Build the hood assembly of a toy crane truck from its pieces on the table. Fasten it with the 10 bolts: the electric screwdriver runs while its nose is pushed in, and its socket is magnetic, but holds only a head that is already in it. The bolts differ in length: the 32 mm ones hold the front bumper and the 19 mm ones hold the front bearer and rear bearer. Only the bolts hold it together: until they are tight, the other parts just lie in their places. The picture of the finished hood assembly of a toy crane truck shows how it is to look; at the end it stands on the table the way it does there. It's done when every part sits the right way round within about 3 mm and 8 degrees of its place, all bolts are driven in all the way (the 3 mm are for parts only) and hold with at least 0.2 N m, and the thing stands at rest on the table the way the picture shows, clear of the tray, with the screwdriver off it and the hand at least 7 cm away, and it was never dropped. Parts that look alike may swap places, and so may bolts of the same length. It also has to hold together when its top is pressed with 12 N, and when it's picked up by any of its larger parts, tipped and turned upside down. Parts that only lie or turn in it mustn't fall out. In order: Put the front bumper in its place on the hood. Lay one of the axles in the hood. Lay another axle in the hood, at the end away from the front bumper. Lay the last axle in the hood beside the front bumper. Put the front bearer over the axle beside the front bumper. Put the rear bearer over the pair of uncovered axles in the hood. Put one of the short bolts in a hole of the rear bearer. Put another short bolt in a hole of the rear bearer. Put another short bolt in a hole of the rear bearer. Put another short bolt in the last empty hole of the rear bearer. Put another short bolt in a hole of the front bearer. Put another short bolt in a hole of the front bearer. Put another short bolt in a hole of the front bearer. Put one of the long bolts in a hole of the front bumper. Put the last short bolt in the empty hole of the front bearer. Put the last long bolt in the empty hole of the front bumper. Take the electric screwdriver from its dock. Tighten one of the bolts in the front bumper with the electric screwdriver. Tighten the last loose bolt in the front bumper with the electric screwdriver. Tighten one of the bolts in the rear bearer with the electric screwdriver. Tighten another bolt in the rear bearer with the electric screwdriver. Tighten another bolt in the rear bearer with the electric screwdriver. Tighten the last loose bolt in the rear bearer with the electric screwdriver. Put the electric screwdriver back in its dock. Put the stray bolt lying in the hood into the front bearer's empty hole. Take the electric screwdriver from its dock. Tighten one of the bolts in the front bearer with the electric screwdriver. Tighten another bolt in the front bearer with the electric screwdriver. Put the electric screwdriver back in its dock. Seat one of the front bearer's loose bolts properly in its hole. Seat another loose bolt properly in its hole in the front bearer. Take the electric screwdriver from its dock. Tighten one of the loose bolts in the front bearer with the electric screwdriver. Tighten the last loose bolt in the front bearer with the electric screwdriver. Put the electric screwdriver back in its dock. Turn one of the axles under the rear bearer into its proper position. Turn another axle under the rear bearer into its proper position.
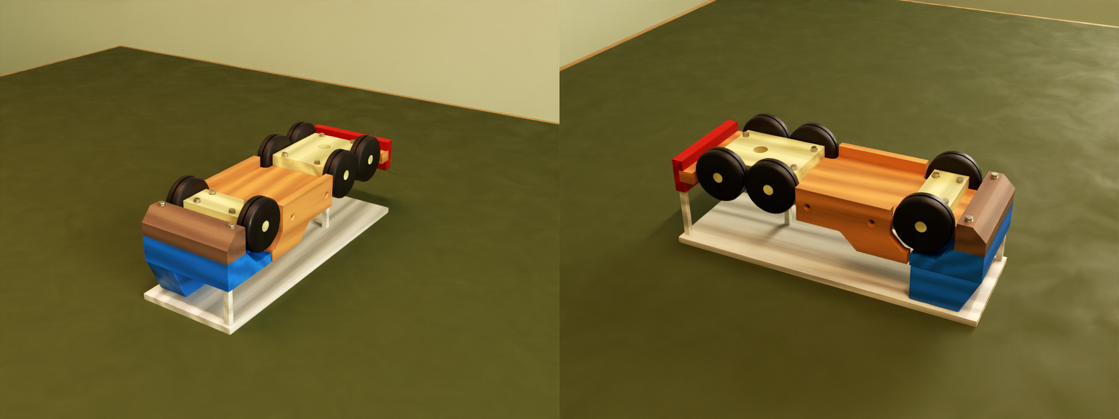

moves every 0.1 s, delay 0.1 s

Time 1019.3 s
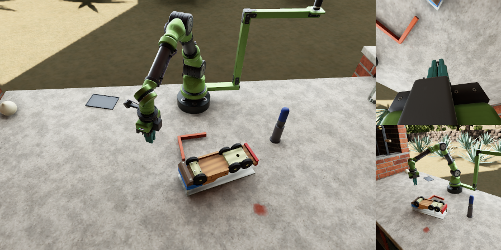C545 R462692421497600507459505409006e494607484

R456502529501508502500
R457502532501507501500
R459503533501507501500
R461503535501507502500
R462504537501508502500
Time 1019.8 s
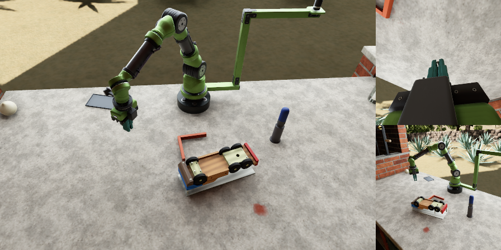C545 R441693436496600509448506415006e489607487

R464504538501508501500
R466504539501507501500
R467505541501507502500
R469506542501508502500
R470508543501508502500
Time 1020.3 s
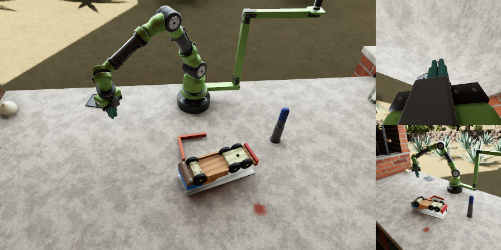C545 R420696459495599511435505424006e482607492

R472508544501508502500e491503502
R475509546500508502500
R478511546500508502500e492504499
R480514547501508502500e491506494
R482516546501508502500e489508492
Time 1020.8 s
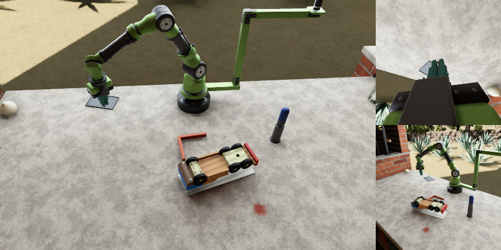C545 R408700481494599513425504433006e478609493

R484518547501509502500e486510493
R486521546501509502500e484511494
R489526543501509502500e482514492
R492530536501509502500e481517491
R494532526501508502500e481518489
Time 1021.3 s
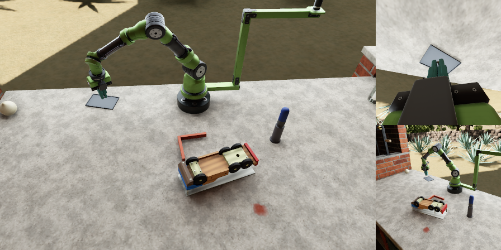C545 R399713507493599516415502448006e468616489

R497531516501506502500
R499526507e489513493
R500519502500501501500
R500513500e495509492
R500509500
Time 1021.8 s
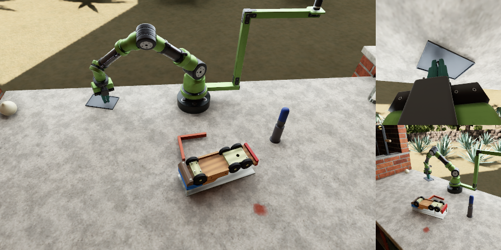C545 R398726513492598517411500454006e462623485

hold
hold
hold
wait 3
R500501500
hold
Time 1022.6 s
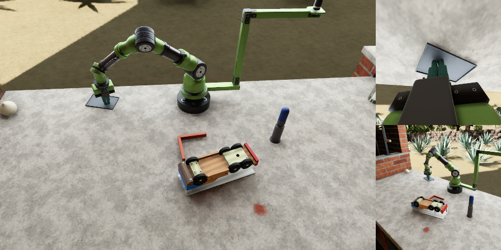C545 R398728513492598517411500454006e462624484

R500502500
hold
R500502500
R500500500
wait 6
R500500500500500500514
R500500500500500500506
hold
hold
hold
hold
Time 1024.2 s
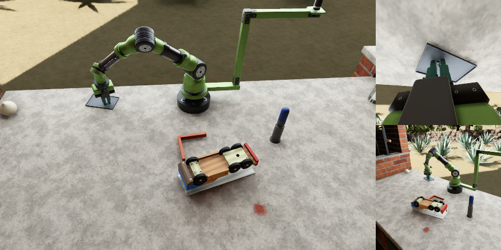C545 R398728513492598517411500454012e462624484

hold
hold
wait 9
R500496500
R502492499
R509489498503501497500
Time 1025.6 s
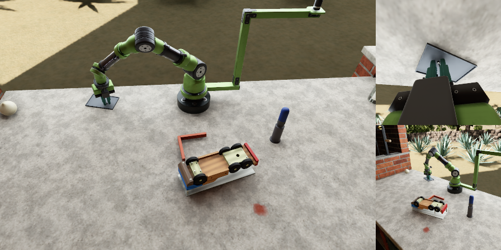C545 R398727513492598517411500454012e462623484

R518488498507503493500
R528490498514504489500
R535493500521504488500
R532494502527503493500
R522493503530501500500e526530450
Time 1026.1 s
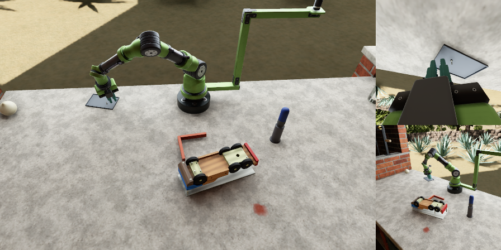C545 R411722513507591540410524462012e471627470

R508492500530498508500
R496493495527495514500
R485496488521491519500
R479500481516489522500
R480504478510489521500
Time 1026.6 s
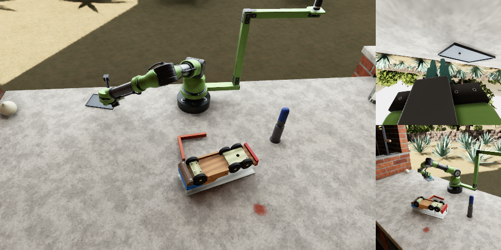C545 R411719510484562577408519466012e487648447

R483507479505490517500
R489506485502493511500
R494505491501496506500
R497503496500498503500
hold
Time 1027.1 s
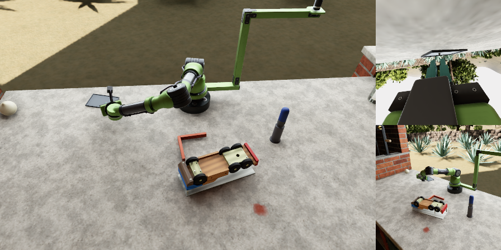C545 R404721502461550578411500455012e495658442

hold
hold
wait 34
Re498494502
Re492483506
Re488475510
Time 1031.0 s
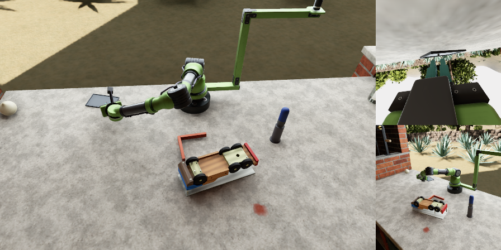C545 R404721502461550577411500455012e493655443

Re486474513
Re485475514
Re484476516
Re483477517
Re482478519
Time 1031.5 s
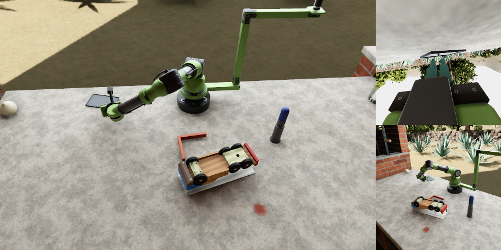C545 R404721502461550577411500455012e487644449

Re482479520
Re481481521
Re480483522
Re480485524
Re480487524
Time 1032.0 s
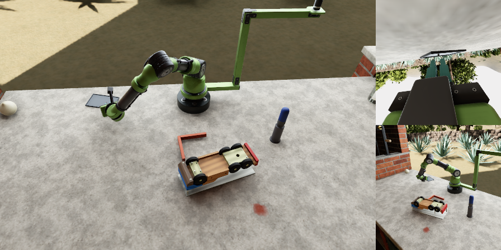C545 R404721502461550577411500455012e475632463

Re485491519
hold
hold
hold
hold
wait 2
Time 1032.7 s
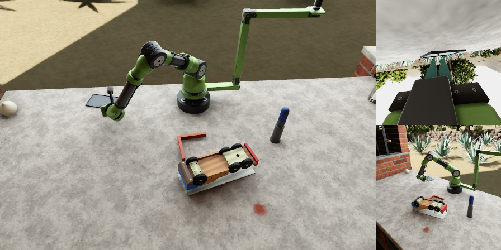C545 R404722502461550577411500455012e471630467

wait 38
R500500501
R498500504
R496501509
R493503515
R490504520500499500500
R489504522
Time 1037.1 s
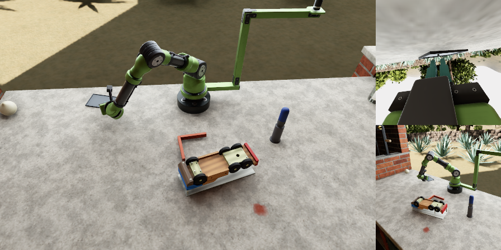C545 R402722506461550577411500455012e470630468

R490504520500499500500
R493507514
R496509507
R498507502
R500504500
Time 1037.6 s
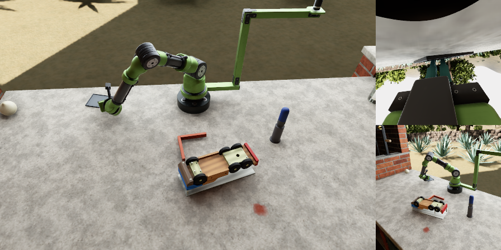C545 R398726514460550577411500454012e465633470

hold
hold
R500501499500500500488
hold
hold
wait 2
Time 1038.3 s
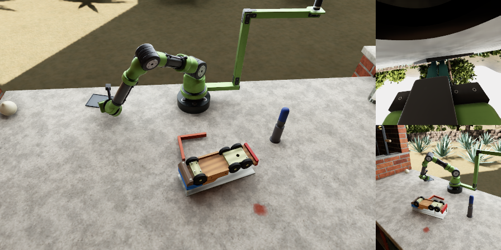C545 R398726514460550577411500454006e465633469

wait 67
R500500500
R500497500
R501491500
R502482498497502503500
R503475494494504506500
R508470485490508511500
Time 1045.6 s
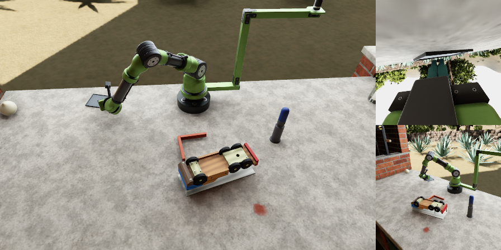C545 R398721513460551576411496455006e468627472

R514468475486511515500e523472514
R519471467484513516500
R522477463484514515500
R525482459485514515500
R527484457485514515500
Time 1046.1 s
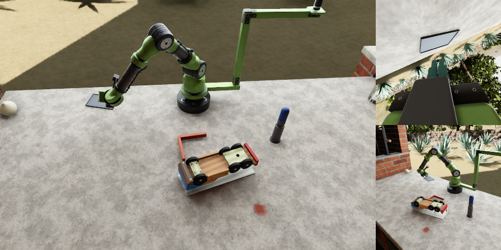C545 R407706497460560570409463480006e482615477

R528486458485514514500
R529488458486513513500
R530490459486513512500
R531492459486514511500
R532493460487514511500
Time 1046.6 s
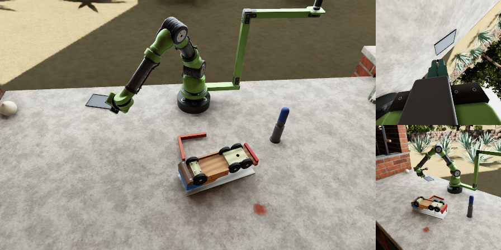C545 R422700477461567563420442512006e491611478

R533493461487514511500
R534494461487514511500
R534495461487514510500
R536495463487514509500
R537496464487514509500
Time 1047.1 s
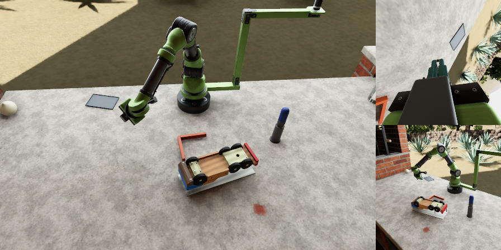C545 R439696455462573556440434546006e499611476

R538497464487515509500
R539498465487515509500
R539498466487515509500
R540498466487516508500
R541499467487516508500
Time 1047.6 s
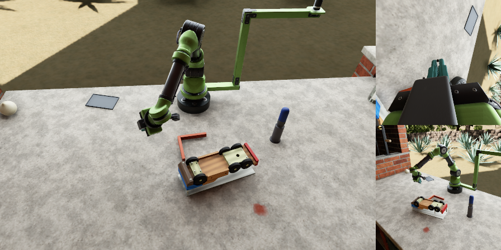C545 R460695436463580548468441574006e507612473

R542499468487516508500
R543499469486517507500
R543500470486518507500
R543501471486519507500e513508491
R544502472486519507500
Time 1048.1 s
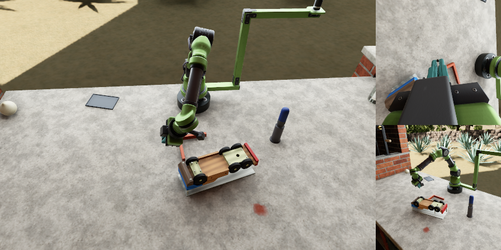C545 R485694417464585538506461592006e517616467

R545503473485520507500
R545504474484522507500
R541505477483523506500
R535506482484523505500
R522509489488518504500
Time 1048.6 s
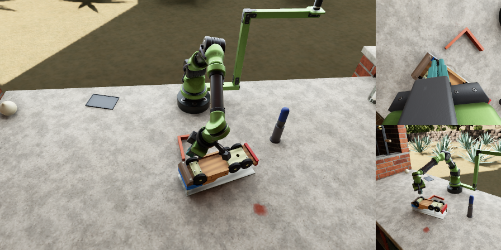C545 R506696405466590528542488590006e525621463

R511513494492511503500
R503514498496505501500
R500511499
R499506500
hold
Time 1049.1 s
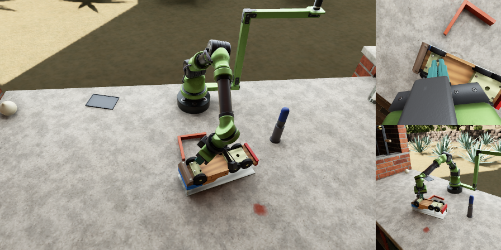C545 R513702402467592522558501581006e528623462

hold
hold
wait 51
R500501500
R500502500
R500503500
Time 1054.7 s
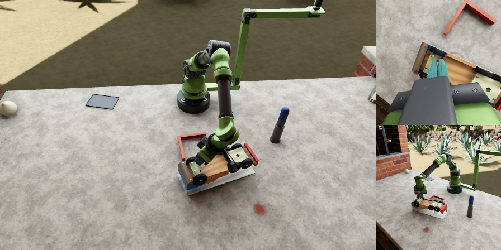C545 R513702402467592522558501581006e528623462

hold
R500501500
R500502500
hold
R500502500
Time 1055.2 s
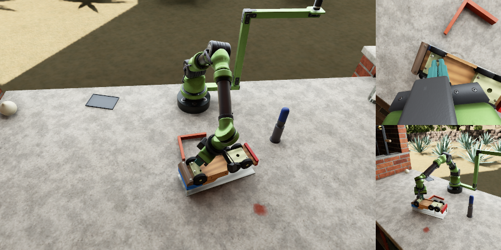C545 R512704402467592523558501581006e528624462

hold
R500502500
hold
R500502500
hold
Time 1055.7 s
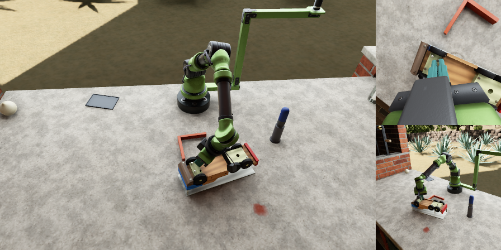C545 R512704402467592522558501581006e528624461

R500501500
R500502500
hold
R500502500
hold
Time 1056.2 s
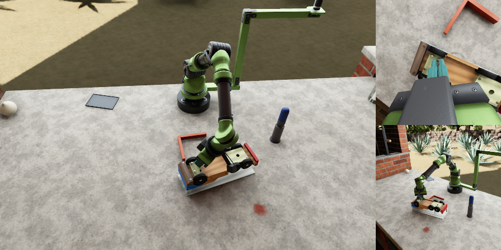C545 R512705402467592523558501581006e528624461

R500502500
hold
hold
hold
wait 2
Re513503502
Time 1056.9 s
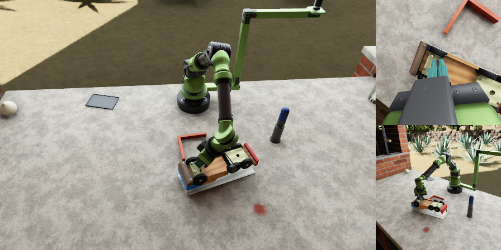C545 R512706402467592522558501581006e528624461

hold
hold
R500500500
hold
hold
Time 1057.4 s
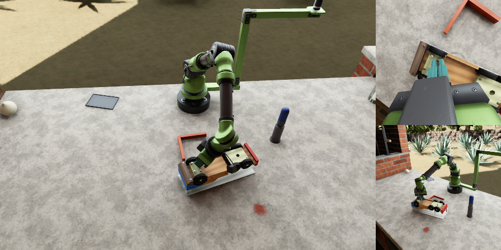C545 R513706402467592522558501581006e532625462

hold
hold
hold
hold
hold
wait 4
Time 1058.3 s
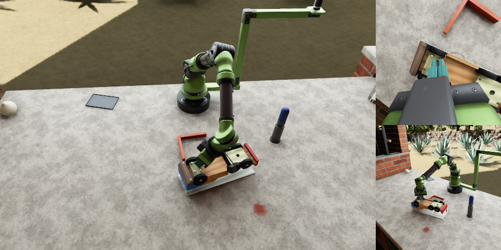C545 R513706402467592522558501581006e532625462

hold
hold
hold
hold
hold
hold
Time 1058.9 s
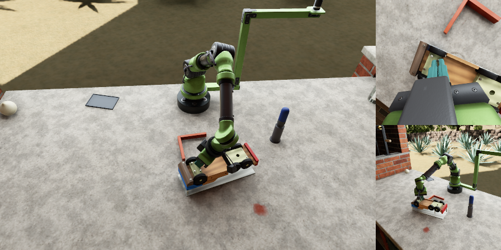C545 R513706402467592522558501581006e532625462

hold
hold
hold
hold
hold
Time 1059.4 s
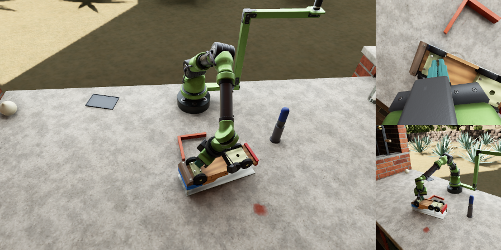C545 R513706402467592522558501581006e532625462

hold
hold
hold
hold
hold
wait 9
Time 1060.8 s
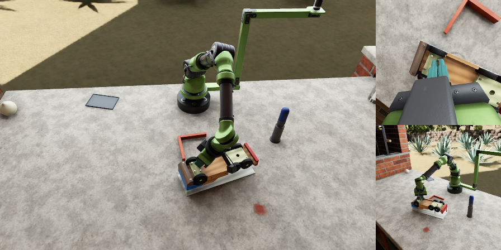C545 R513706402467592522558501581006e532625462

hold
R500500499
R500499499
hold
hold
hold
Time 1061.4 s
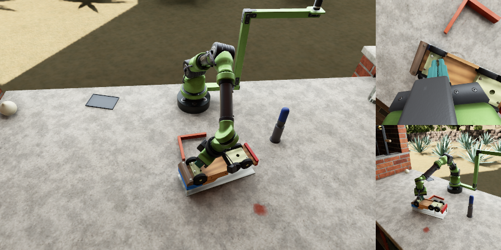C545 R513706401467592522558501581006e532625461

hold
hold
hold
hold
hold
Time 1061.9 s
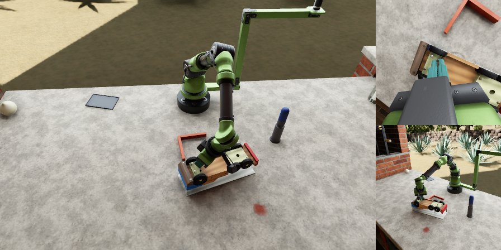C545 R513706401467592522558501581006e532625461

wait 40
R500500500500500500514
R500500500500500500504
hold
hold
hold
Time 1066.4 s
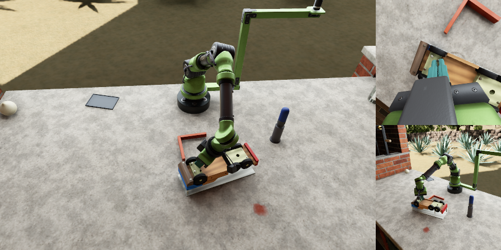C545 R513706401467592522558501581014e532625461

hold
hold
hold
hold
hold
